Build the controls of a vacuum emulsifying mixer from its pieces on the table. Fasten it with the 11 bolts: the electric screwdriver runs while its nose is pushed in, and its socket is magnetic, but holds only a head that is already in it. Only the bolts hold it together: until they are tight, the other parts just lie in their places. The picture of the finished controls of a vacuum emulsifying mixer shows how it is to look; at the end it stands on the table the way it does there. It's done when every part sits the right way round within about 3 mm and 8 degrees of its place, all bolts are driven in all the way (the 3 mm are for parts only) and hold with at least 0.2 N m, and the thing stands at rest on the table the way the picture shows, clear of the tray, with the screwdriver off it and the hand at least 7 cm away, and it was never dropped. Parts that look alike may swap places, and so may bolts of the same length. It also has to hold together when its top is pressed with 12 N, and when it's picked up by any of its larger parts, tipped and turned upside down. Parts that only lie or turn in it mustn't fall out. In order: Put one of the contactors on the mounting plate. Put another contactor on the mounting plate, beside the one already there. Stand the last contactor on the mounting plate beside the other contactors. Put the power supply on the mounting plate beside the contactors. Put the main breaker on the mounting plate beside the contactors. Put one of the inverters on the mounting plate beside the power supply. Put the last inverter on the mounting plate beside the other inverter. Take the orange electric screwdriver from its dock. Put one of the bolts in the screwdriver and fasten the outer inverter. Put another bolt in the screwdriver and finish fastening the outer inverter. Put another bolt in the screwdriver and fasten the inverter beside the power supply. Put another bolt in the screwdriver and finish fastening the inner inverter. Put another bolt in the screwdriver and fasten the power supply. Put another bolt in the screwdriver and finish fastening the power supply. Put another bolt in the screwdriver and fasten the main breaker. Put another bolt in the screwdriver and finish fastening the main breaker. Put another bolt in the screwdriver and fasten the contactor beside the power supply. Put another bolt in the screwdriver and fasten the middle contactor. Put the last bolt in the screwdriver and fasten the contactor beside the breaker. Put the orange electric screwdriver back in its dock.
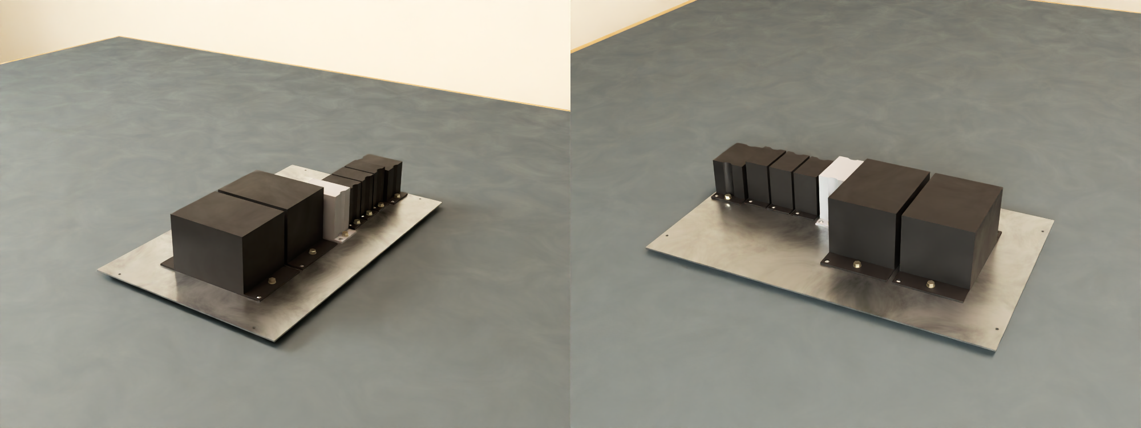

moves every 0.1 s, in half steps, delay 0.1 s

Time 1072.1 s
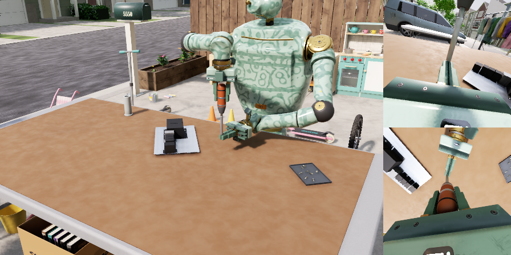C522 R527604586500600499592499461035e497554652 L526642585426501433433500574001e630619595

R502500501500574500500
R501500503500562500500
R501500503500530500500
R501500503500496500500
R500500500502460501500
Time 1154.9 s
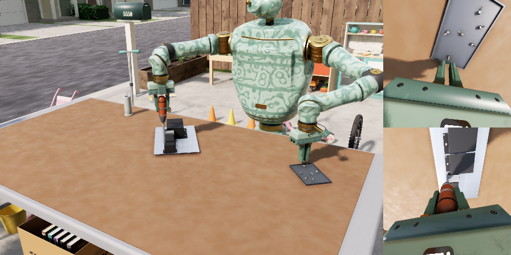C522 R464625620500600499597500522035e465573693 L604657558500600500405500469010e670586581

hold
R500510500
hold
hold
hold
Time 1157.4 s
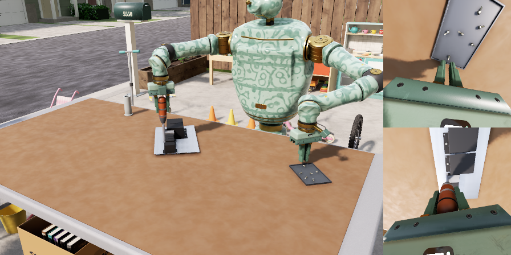C522 R464625620500600499597500522035e465573693 L604657558500600500405500469010e670586581

hold
hold
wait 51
R500506500 L501502498
R502500501 L502508490
R501494503 L502514486
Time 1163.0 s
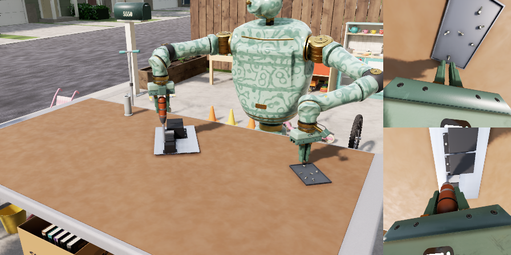C522 R464625620500600499597500522035e465573692 L604658558500600500405500469010e670586581

R499488502 L502518487
R499482502 L501516494498502499500
R497472501 L501510498
R499466502 L502502501500500500496
R497460501
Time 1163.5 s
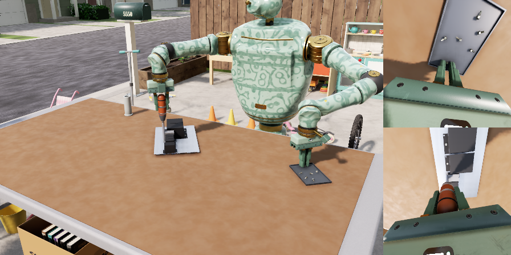C522 R464622620501600499597499522035e465572693 L604661556500600500405500469010e669588581

R497452501
R497442501 L500500496
R499444502 L500500491
R500456500 L500500491
R500472500 L499498493
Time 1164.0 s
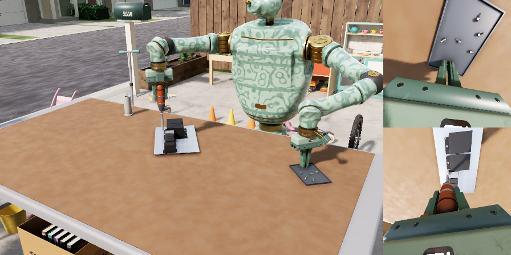C522 R463610620501600499598500522035e465565692 L604661555500600500405500469006e668588581

hold
R502494501 L501498498500500500504
hold
L501500503
L499500506
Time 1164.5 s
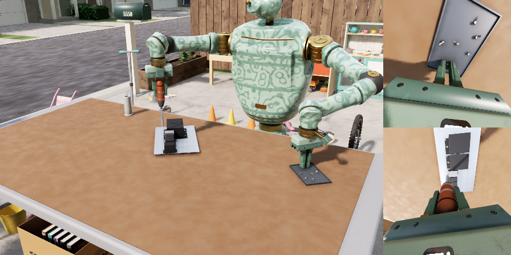C522 R463607620501600499597500522035e465563692 L604661553500600500405500469010e668588581

L498498508
L499498511
L499500511
L501504507
L501504503
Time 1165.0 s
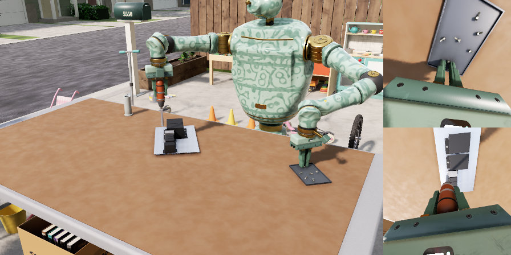C522 R463607620501600499597500522035e465563692 L603661555500600500405500469010e668588581

hold
hold
L500500500500500500490
hold
hold
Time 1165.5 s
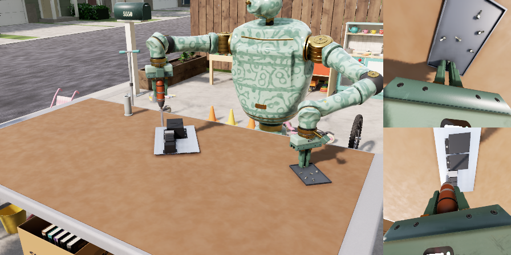C522 R463607620501600499597500522035e465563692 L603662556500600500405500469000e668588581

hold
hold
hold
hold
hold
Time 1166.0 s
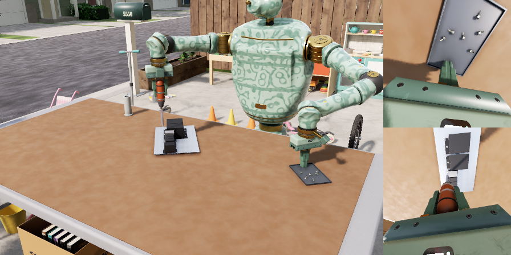C522 R463607620501600499597500522035e465563692 L603662555500600500405500469000e668588581

hold
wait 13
L502496501
L500496500499500502514
L500496500499500502510
L502498501500500500500
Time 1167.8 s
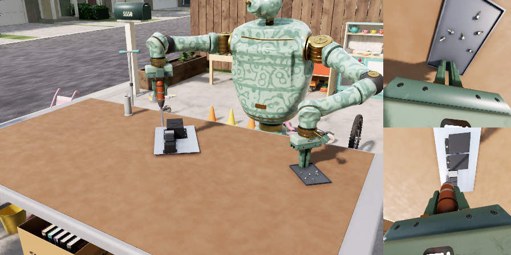C522 R463607620501600499597500522035e465563692 L603662555500600500405500469013e668588581

L502498501
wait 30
L499496502
L499490502
L501486503
L501482507
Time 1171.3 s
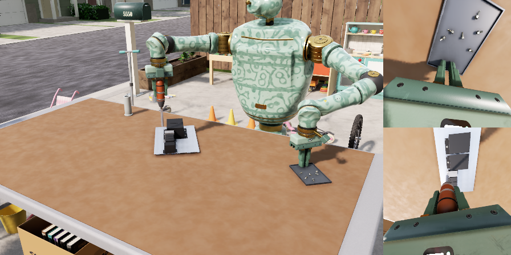C522 R463607620501600499597500522035e465563692 L603661556500600500405500469010e668588581

L501480512
L500484513
L499492511
hold
L501498503
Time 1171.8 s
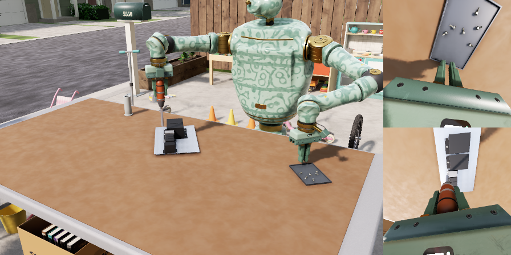C522 R463607620501600499597500522035e465563692 L603657558500600500405500469010e670586581

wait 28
L502496501
L500486500
L500476500500498500500
L500468500500492500500
L501470498500482500500
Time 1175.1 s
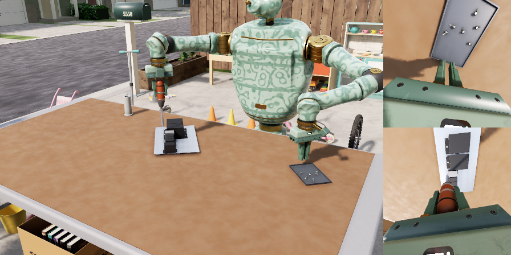C522 R463607620501600499597500522035e465563692 L603655558500600500405500469010e670585581

L503480495500468500500
L505492489500452500500
L505498485500436500500
L503498484500426500503e495488496
L503498484500422500500
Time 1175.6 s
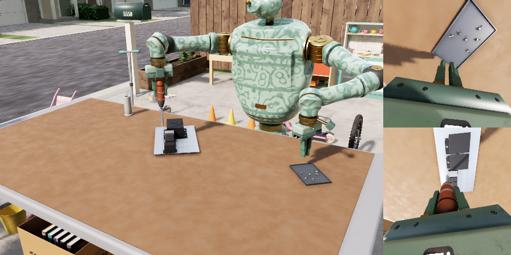C522 R463607620501600499597500522035e465563692 L603651556500600500421500438010e670583581

L502498481500422500500
L502498481500422500495
L502498481500420500500
L504498482500420500500
L503500484500420500500
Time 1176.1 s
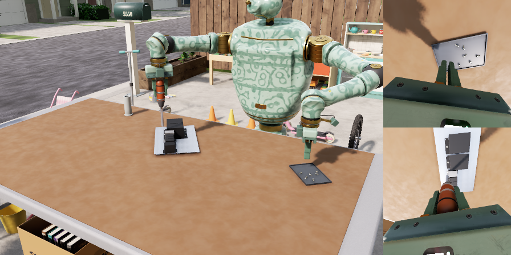C522 R463607620501600499597500522035e465563692 L604650551500600500481500402006e669581580

L504500482500420500500
L504500482500420500500
L505498480498422499500
L504498482498422499500
L502498481500420500500
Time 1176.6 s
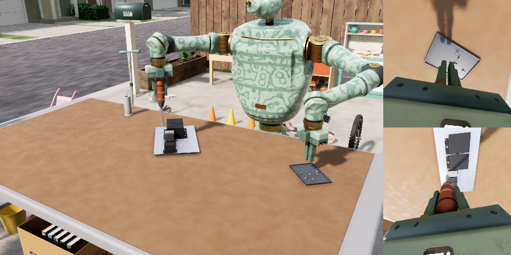C522 R463607620501600499597500522035e465563692 L605651546500600500550500414006e667580579

L502498481500420500500e491488496
L501498483500422500500
L503498484500422500500
L503498484500420500500
L504498482499420502500
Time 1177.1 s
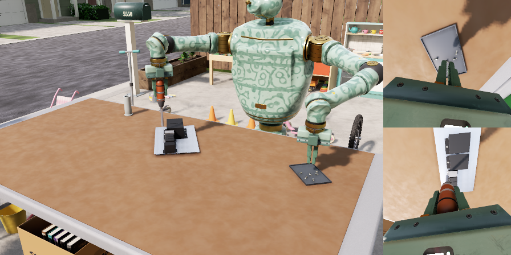C522 R463607620501600499597500522035e465563692 L605651541500600501595500468006e665578578

L506498483500422500500
L505498485500426500500
L502498486498436499500
L501504489498452499500
L502518492500470500500
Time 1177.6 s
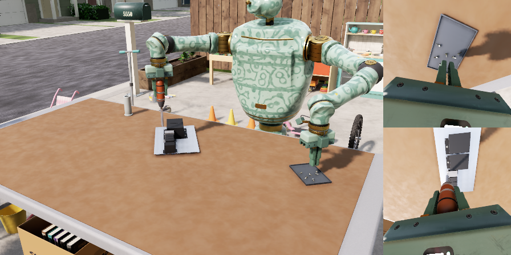C522 R463607620501600499597500522035e465563692 L606651536500600501594500534006e663577577

L502528496500484500500
L503528499
L501522503499498502500
hold
hold
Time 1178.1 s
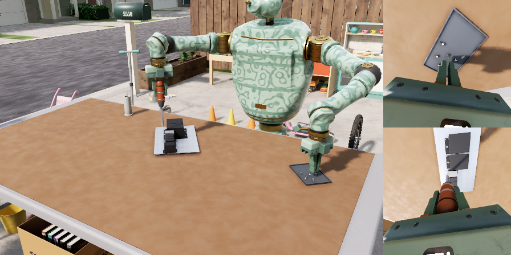C522 R463607620501600499597500522035e465563692 L606657535500600501588500548006e661579577

hold
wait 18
L502504501500494500500
L501508503500490500500
L498514504500486500500
L498518504500484500500
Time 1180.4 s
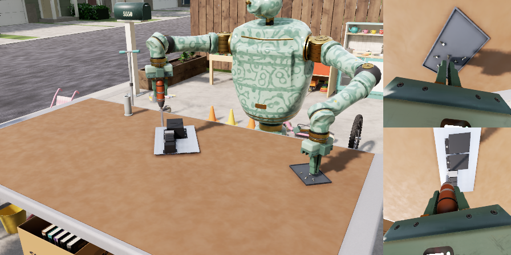C522 R463607620501600499597500522035e465563692 L606658535499600500586500552006e661580577

L498518504500488500500
L499516502500494500500
hold
L502502501
hold
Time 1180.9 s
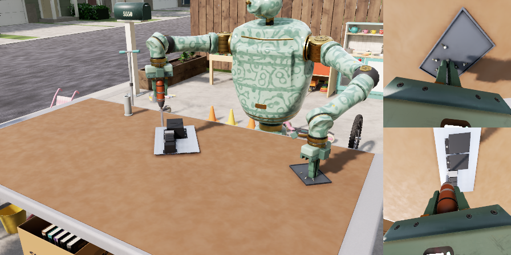C522 R463607620501600499597500522035e465563692 L606662535500600501581500559006e660582577

L502500501498500499494
hold
L499498502500500500500
hold
L500498500
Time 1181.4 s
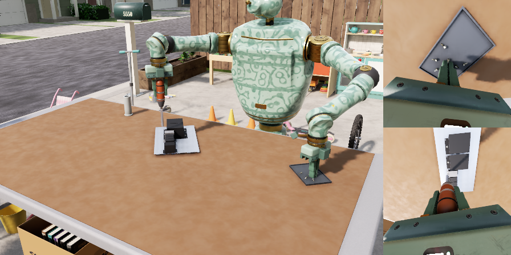C522 R463607620501600499597500522035e465563692 L606662535500600500581500558002e660582577

hold
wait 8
L502490501
L501482503
L498474504499506502500
L495470506496514503500
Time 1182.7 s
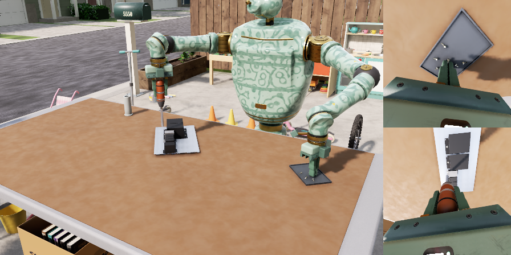C522 R463607620501600499597500522035e465563692 L606660536500600500581500558002e661581577

L486478511493528506500e515486501
L474490517489542510500
L466494521483556512500
L459494525479568512500
L456494528475572510500
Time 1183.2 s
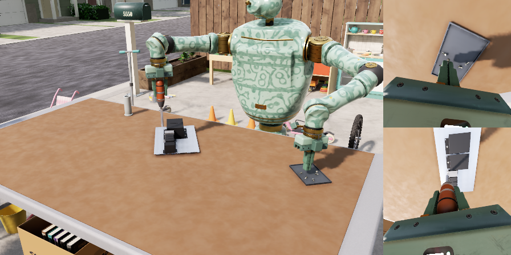C522 R463607620501600499597500522035e465563692 L600656539491599491596511525002e665579578

L453494529473574510500
L450492527470574508500
L451492528467572504500
L453492529463570503500
L453492529462570502500e499504502
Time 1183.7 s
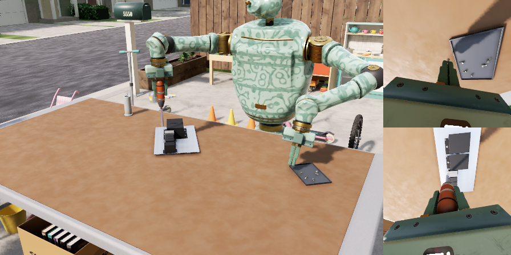C522 R463607620501600499597500522035e465563692 L587654546475594476589513457002e668582579

L453492529459568498500
L453490529458566496500
R504496497 L452492531454564494500
R509494495500498500500 L453492529453562491500
R520492492500496500500 L455492530451560490500
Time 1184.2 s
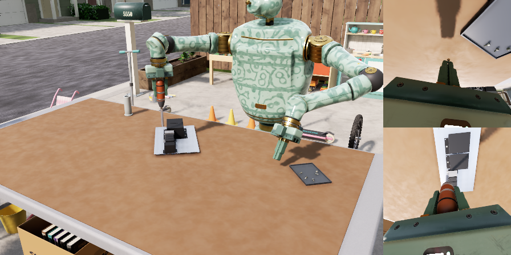C522 R463606619501600499597499522035e465563692 L574652553459583462548484414002e666584579

R528492487500494500500 L456490528448560489500
R540490481500492500500 L456490528446558488500
R548488474500488500500 L456490528445554485500e469510494
R557484469500486500500 L455488530442550482500
R562482467500486500500 L455488530441548481500
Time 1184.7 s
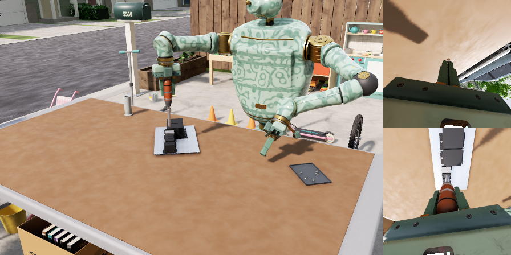C522 R473605614501600500595499530035e467562687 L562650561446568451497440420002e661588579

R565482465498484499500 L455488530439546480500
R568484464498484499500 L455488530437544479500
R568484464500484500500 L458488529436540476500e449506496
R566484463500484500500 L458488529436538476500
R568482464500484500500 L458488529434534475500
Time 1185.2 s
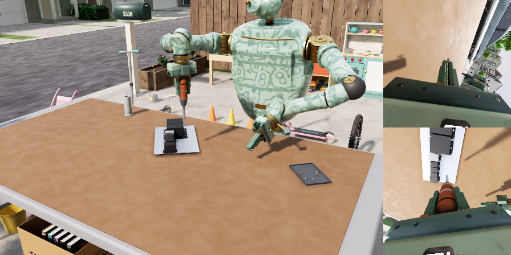C522 R490601605501600500590499543035e473559676 L551648568436549441458413473002e649591577

R570482465498484499500 L457490530432532475500
R567482465497484501500e535496455 L457490530431528472500e431508505
R566482467497484501500 L457488530430524471500
R566484467500484500500 L457486530430520471500
R566482467500484500500 L457488530430518471500e430508518
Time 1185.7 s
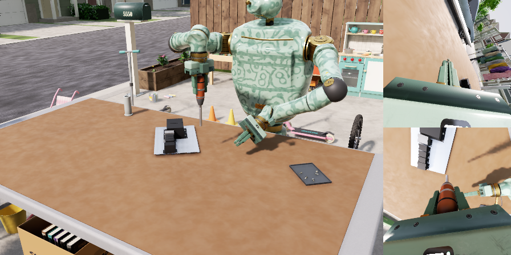C522 R507598596501600499583500556035e482557664 L539645575429527435438431538002e633593578

R565482466500486500500 L457488530428514470500
R559484468498486499500 L459486531428512470500
R550486473498488499500 L464490529438506473500
R542488478498490499500 L468492525447504477500e445506523
R532496484500492500500 L477494520462502482500
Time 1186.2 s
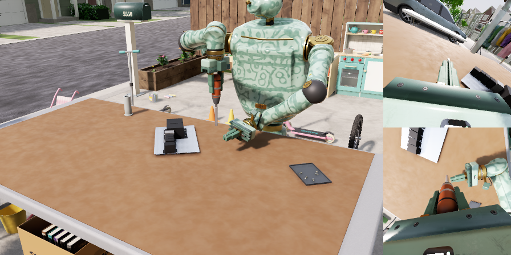C522 R522594587501600500576499565035e494554654 L528642583427506432432483572002e616596584

R523506489 L485494513477500489500
R514516493 L496498505489500495500
R507524499498498499500
R502522501
R501512503 L499498502
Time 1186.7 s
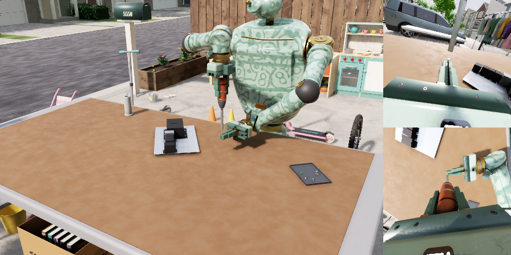C522 R526598585502600499573499568035e498556651 L526642585426500433433500574002e610596586

hold
R501500503
hold
hold
hold
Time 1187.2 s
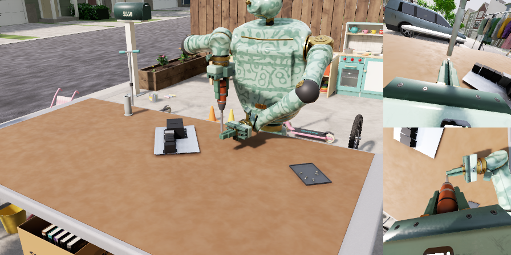C522 R526600585502600499573499568035e497558651 L526642585426500432432500574002e610596586

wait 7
R501498503
R500502504
R498506504
R499506502
R499504502
R499502502
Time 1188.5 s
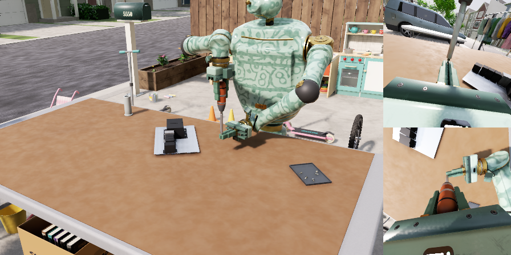C522 R526601586502600499573499568035e497559651 L526642585426500432432500574002e610596586

hold
R500498500
R499498502
R498500504
R500500504501500503500
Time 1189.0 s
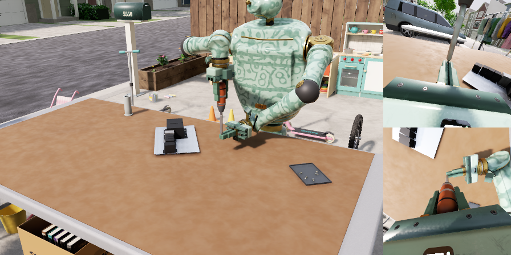C522 R526602586502600499573499568035e496560652 L526642585426501433433500574002e610596586

R505498504501500503500
R505498503
R504498500
R501500498502506501500
R500500500500512500500
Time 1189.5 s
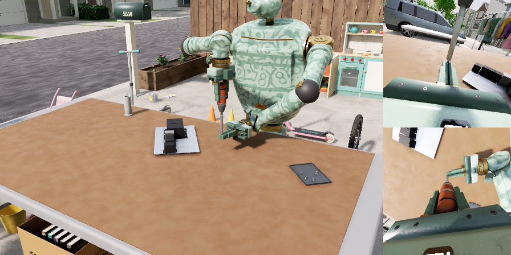C522 R526602586501600499574500568035e496560652 L526642585426501432432500574002e610596586

R499500502500530500500
R501500503500550500500
R501502503500566500500
R501502503500576500500 L502496501497500501500
R501502503500580500500
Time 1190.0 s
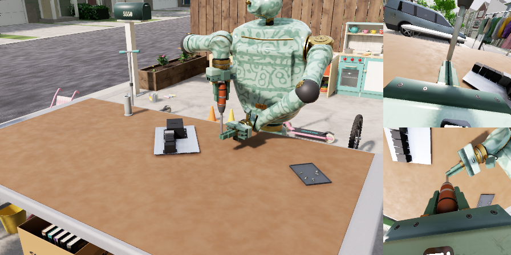C522 R526603586501600499594500533035e496557652 L526642585426501433433500574001e610596586

R501502503502582501500
R503502504502584501500
R501504503500584500500
R501504503500584500500
R501502503502584501500
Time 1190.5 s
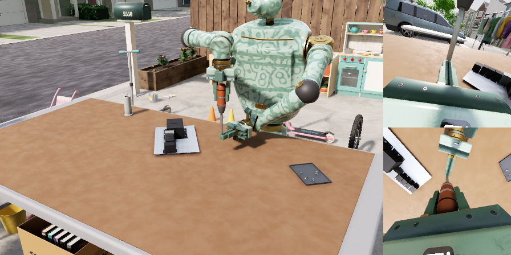C522 R526603586500600498591499460035e497550653 L526642585426501433433500574001e610596586

R501502503502578501500
R501500503502568501500 L500494500
R499502502502544501500
R499502502502510501500
R501502503502472501500
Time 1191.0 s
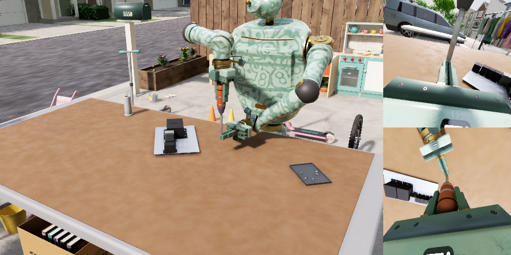C522 R526603586500600499556499417035e499545653 L526642585426501433433500574001e610596586

R501502503501442503500
R501502503501424503500
R500502504502416501500
R498502504502418501500
R499502502502428501500
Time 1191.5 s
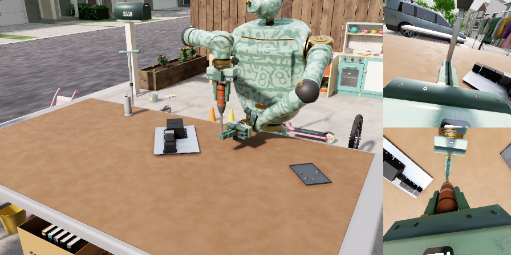C522 R526603586500600498592500460035e497549653 L526642585426500433433500574002e610596586

R499502502502452501500
R501502503502476501500
hold
hold
hold
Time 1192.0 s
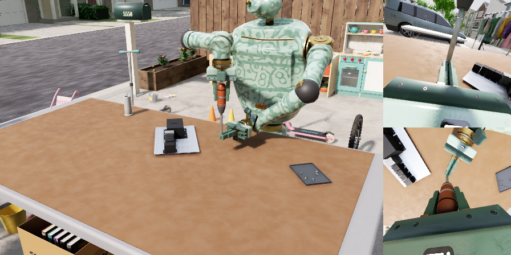C522 R526603586500600498599500487035e496552653 L526642585426500433433500574002e610596586

hold
R499500502502492501500
R499498502502482501500
R499498502502464501500
R501498503502448501500
R501498503500438500500
R501498503500436500500
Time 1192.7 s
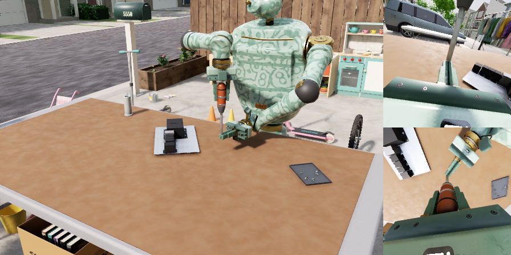C522 R526603586500600498600500509035e496554652 L526642585426500433433500574001e610596586

R499498502502448501500
R500498500502464501500
R499498502502480501500
hold
hold
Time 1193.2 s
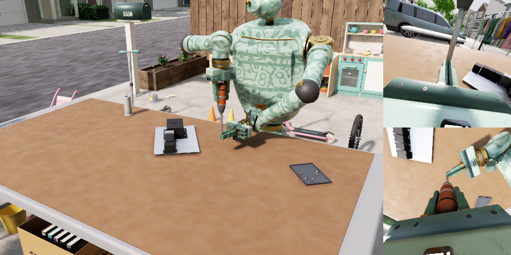C522 R526603586501600499588500548035e496558652 L526642585426500433433500574001e610596586

hold
hold
hold
hold
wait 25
L502500501500500500514
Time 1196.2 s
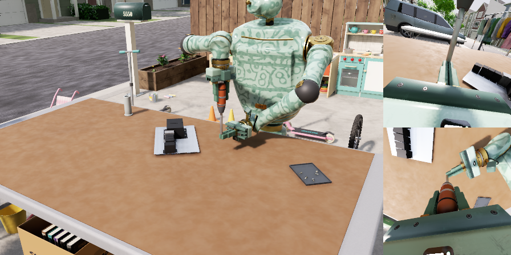C522 R526603586501600499588500548035e496558652 L526642585426500433433500574001e610596586

L502500501500500500508
hold
R502498501
R502494501 L503498504
R501488503 L509498509
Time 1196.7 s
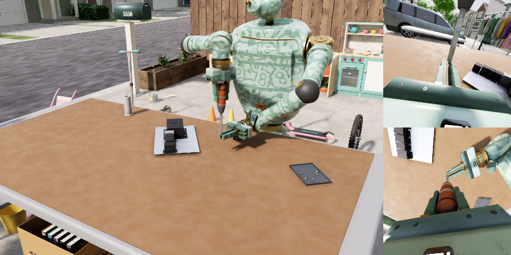C522 R526603586500600499588500548035e496558652 L526642585426500433433500574008e610596586

R500478504 L518500513502500501500
R498468504 L528502516508500502500
R495464506 L536502508517498501500
R486472511500502500500 L540504490531498504500
R475486521500504500500 L541508473548496507504e549472472
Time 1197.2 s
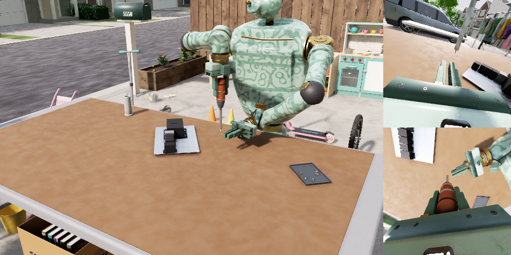C522 R525597587501600499588500548035e496554652 L532642587427505432432493573008e614597585

R462500529500506500500 L545514461562492509500
R452510535500508500500 L552518456573486510500
R444514544500510500500e446520543 L557518454575480509500e576454470
R438516551501512498500 L559514455575476509500
R431516552501512498500 L561516456573472506500
